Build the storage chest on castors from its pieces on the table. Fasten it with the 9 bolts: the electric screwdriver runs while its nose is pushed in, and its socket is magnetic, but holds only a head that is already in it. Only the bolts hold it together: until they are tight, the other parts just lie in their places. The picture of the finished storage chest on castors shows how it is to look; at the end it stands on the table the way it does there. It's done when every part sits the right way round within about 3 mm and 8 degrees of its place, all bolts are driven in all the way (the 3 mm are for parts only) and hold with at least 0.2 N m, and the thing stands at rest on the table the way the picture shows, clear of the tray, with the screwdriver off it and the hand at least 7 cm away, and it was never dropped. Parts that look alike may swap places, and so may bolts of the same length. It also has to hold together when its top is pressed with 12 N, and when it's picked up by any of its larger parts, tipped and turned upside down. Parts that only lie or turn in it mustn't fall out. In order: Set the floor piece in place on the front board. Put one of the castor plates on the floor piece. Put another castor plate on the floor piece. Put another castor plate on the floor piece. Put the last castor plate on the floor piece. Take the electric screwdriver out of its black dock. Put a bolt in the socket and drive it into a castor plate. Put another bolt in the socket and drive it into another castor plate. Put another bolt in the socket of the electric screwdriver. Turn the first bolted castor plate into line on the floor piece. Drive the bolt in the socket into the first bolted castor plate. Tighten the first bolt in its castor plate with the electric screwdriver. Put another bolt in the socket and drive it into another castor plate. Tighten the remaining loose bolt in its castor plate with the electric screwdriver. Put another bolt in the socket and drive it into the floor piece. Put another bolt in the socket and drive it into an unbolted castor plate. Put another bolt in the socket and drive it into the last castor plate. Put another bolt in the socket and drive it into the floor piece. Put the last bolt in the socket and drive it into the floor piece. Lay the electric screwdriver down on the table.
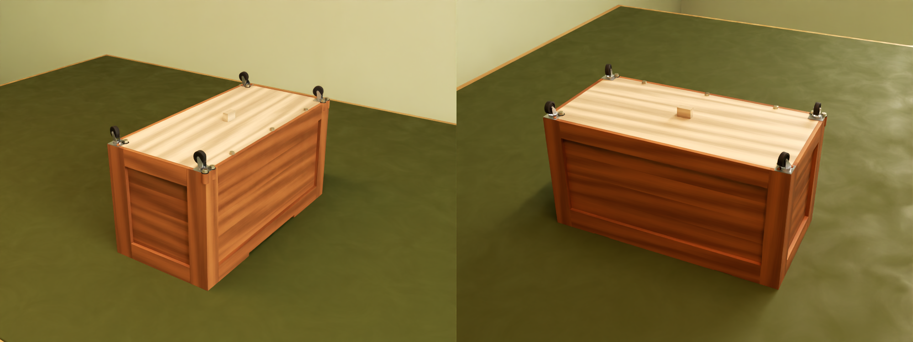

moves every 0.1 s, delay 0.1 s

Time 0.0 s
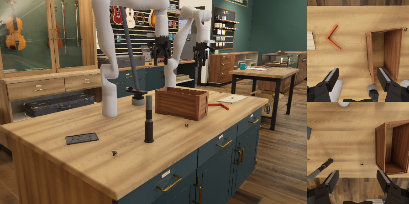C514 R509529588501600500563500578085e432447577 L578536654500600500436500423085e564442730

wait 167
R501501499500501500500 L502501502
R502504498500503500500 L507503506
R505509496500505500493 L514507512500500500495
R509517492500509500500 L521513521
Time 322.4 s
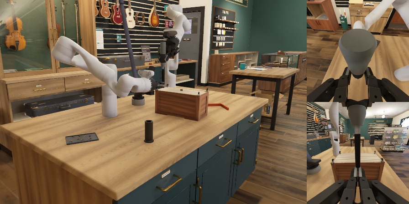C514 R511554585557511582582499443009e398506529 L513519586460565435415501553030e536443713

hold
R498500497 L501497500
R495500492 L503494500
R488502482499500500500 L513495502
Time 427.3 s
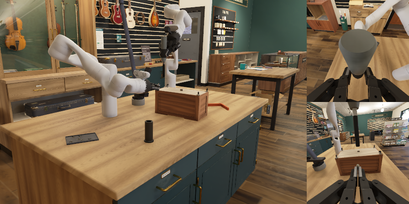C514 R506555578556513582582502443002e395507530 L514513586459564435415501553030e532443714

R515494520500500495500
R510497515
R505499507
hold
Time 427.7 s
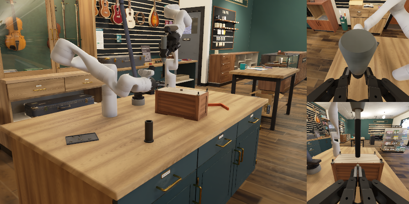C514 R511553585556511582583498444002e397509529 L514513586459564435415501553030e532443714

hold
hold
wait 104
L500503500
L500508500
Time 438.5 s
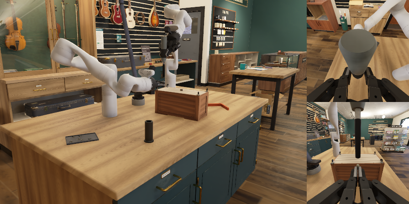C514 R511553585556511582582499443002e397509529 L514513586459564435415501553030e532443714

L500511500
L499510500
L499506500
L500506500
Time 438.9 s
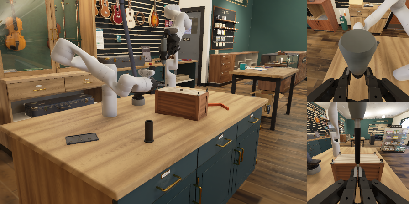C514 R511553585556511582582499443002e397509529 L514517586459564435416500553030e532443713

hold
hold
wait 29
L500502500
hold
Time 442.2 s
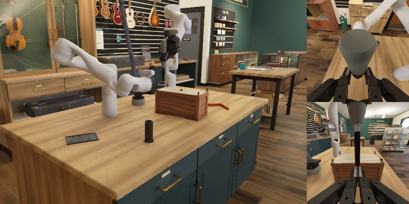C514 R511553585556511582582499443002e397509529 L514518586459564435416501553030e532443713

hold
L501501500
hold
L502501500
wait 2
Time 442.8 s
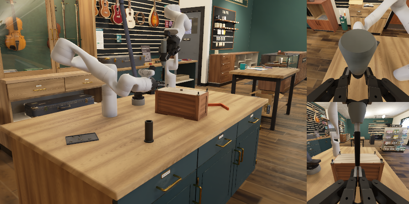C514 R511553585556511582582499443002e397509529 L514518586459564435416500554030e532443713

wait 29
L500501500
L499503500
L499504500
L499505500
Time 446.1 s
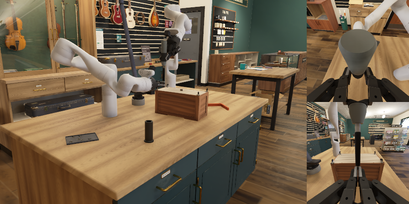C514 R511553585556511582582499443002e397509529 L514518586459564435415500553030e532443713

L499506500
L499508499
L499508499
hold
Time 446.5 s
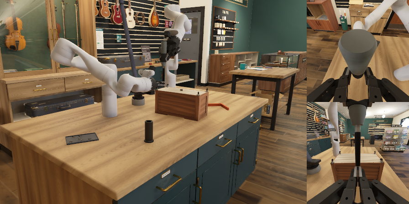C514 R511554585556512582582499443002e397509529 L514519586459564435415500553030e532443713

L499505500501500500500
L499504500
hold
L500502500
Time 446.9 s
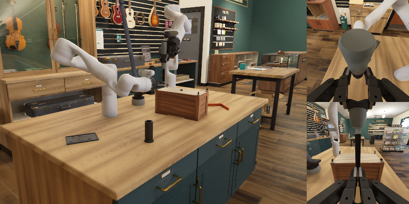C514 R511553585556511582582499443002e397509529 L514519586459564434415500553030e532443713

L500500500
L501499501
L501500501
L501500501
